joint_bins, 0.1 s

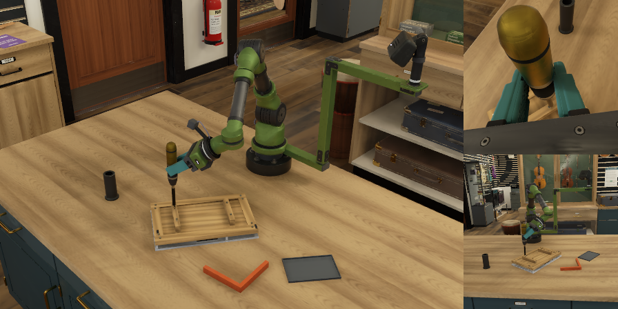R joints -13 25 17 102 -94 86 -84, 469 32 202, 43 -71 -56, -85 -53 2, 31. Camera 1329 1145 1051, -61 -61 -50, -71 70 0

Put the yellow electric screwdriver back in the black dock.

129 128 128 129 128 127 128 0
